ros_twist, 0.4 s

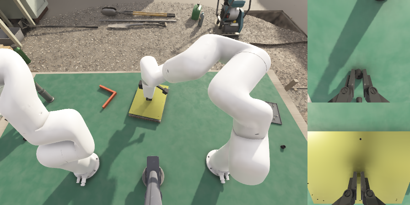R 429 15 62, 0 0 -100, -97 25 0, 7. L 298 691 34, 0 0 -100, -1 -100 0, 17. Camera -90 -1 795, 55 -1 -84, -2 -100 0

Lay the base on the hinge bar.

right_twist: {linear: {x: -0.006, y: 0.003, z: -0.012}, angular: {x: 0.00, y: 0.00, z: 0.00}}
right_gripper: {position: 0.000}
left_twist: {linear: {x: 0.000, y: 0.000, z: 0.000}, angular: {x: 0.00, y: 0.00, z: 0.00}}
left_gripper: {position: 0.000}
